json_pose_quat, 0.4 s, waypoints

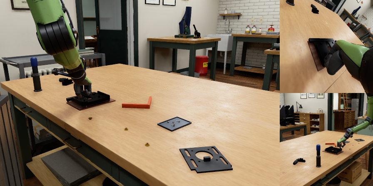R 353 -290 37, 1 0 -100, 96 -28 1, 0, tips 21 44 80, 17 48 125, 6 44 74, -10 40 66. Base. Camera -723 -387 389, 94 -16 -29, -17 -99 -1
{"arm": {"position": [0.353, -0.290, 0.037], "rotation": [0.001, 0.799, 0.601, 0.003], "gripper": 0.000, "thumb": [0.021, 0.044, 0.080], "index": [0.017, 0.048, 0.125], "middle": [0.006, 0.044, 0.074], "ring": [-0.010, 0.040, 0.066]}, "base": [0.000, 0.000, 0.000]}

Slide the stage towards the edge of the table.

{"arm": {"position": [0.350, -0.277, 0.036], "rotation": [0.001, 0.793, 0.609, 0.003], "thumb": [0.021, 0.045, 0.080], "index": [0.017, 0.043, 0.123], "ring": [-0.010, 0.040, 0.067]}}
